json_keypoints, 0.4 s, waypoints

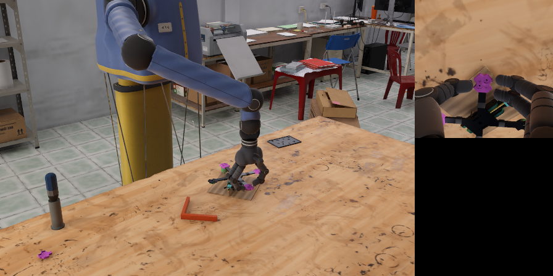R 799 -142 50, -1 2 -100, -28 -96 -2, 40, tips 0 -32 159, 15 31 160, -15 30 160. Base. Camera 1869 -1276 893, -70 60 -38, 65 76 0
{"arm": {"points": [800.6, -145.0, 170.1, 807.7, -113.8, 50.6, 791.0, -171.0, 49.5], "thumb": [0.0, -31.9, 158.6], "index": [15.2, 30.6, 160.4], "middle": [-15.2, 29.9, 159.6]}, "base": [0.0, 0.0, 0.000]}

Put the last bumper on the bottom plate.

{"arm": {"points": [800.9, -144.2, 219.2, 808.1, -112.9, 99.7, 791.4, -170.2, 98.7], "thumb": [0.0, -31.8, 158.6], "index": [15.2, 30.7, 160.3], "middle": [-15.2, 30.0, 159.5]}, "base": [0.0, -1.4, 0.000]}
